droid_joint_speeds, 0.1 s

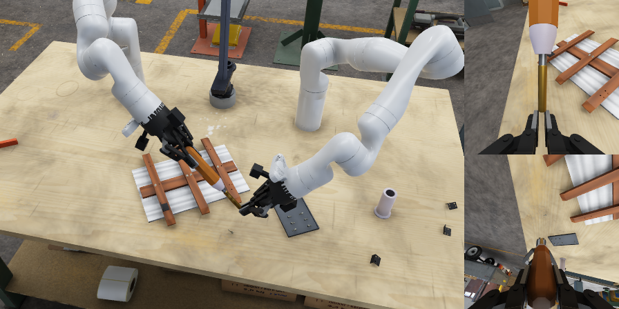R joints 10 32 -18 89 -41 41 -78, 554 53 262, 13 68 -72, -98 -4 -21, 30. L joints -43 62 -60 94 8 41 94, 578 207 126, 9 -70 -70, -99 1 -15, 8. Camera 1254 307 1014, -69 -15 -71, -21 98 0

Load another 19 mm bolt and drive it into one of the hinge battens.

[-0.02, -0.02, 0.00, 0.02, -0.01, 0.01, 0.02, 1.00, -0.03, -0.02, -0.02, -0.03, -0.01, 0.07, 0.01, 0.89]
